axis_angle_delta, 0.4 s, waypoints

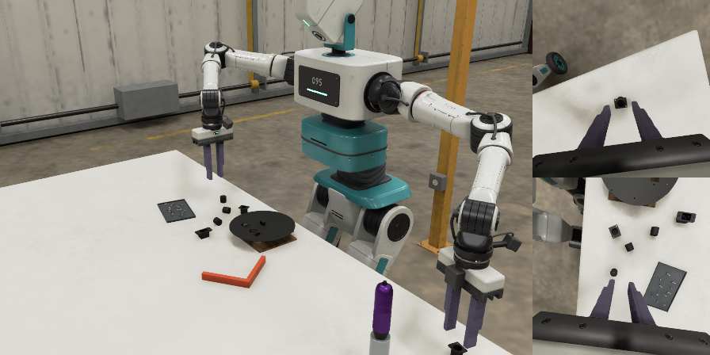R 391 -238 107, 0 0 -100, 100 5 0, 30. L 314 713 63, 0 0 -100, 17 99 0, 47. Base. Camera 1081 1237 751, -48 -79 -38, -85 52 -2

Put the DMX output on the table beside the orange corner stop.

right position: 0.0 0.0 0.0; rotation: -0.91 -0.41 -0.07 0.1
left position: -0.2 0.0 -3.8; rotation: -0.11 0.07 -0.99 0.2
base: 0.0 0.0 0.0
